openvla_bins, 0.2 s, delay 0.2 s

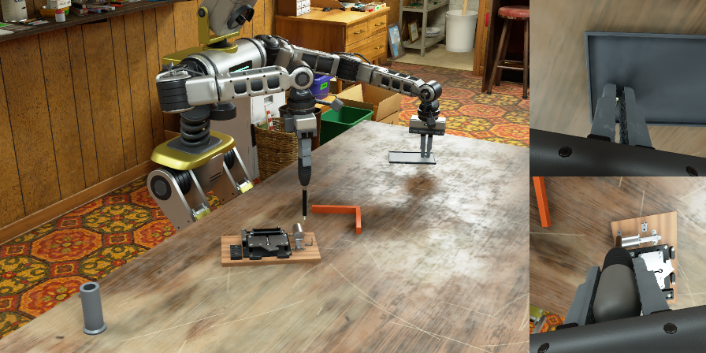R 99 -45 1754, 8 92 39, 13 38 -92, 32. L 525 -75 2344, 2 92 38, -95 -10 30, 6. Base. Camera 853, -2 -92 -38

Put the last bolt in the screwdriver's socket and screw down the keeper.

128 128 128 128 128 128 0 128 127 127 128 128 128 49 128 128 128
